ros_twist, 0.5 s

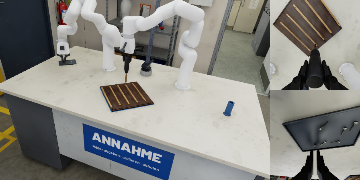R 184 -705 46, 31 19 -93, -51 86 0, 8. L 281 -73 235, 1 1 -100, 0 -100 -1, 35. Camera 1533 415 805, -81 -26 -52, -35 93 7

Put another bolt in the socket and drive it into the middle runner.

right_twist: {linear: {x: 0.000, y: 0.000, z: 0.000}, angular: {x: 0.00, y: 0.00, z: 0.00}}
right_gripper: {position: 0.009}
left_twist: {linear: {x: -0.001, y: 0.000, z: -0.008}, angular: {x: 0.00, y: 0.00, z: 0.00}}
left_gripper: {position: 0.000}
